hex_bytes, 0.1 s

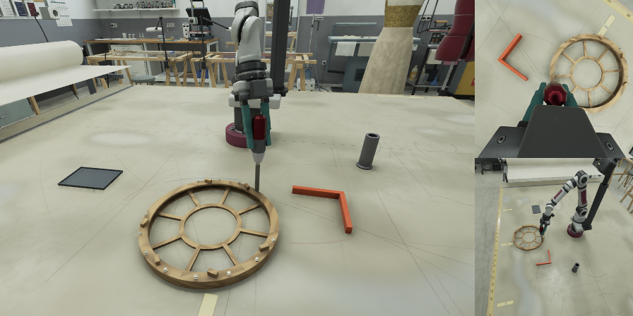R 47 251 518, 11 94 -33, -94 0 -33, 32. Camera 418, 0 49 87, 100 1 0

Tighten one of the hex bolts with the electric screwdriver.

7FF800808800800800FE6
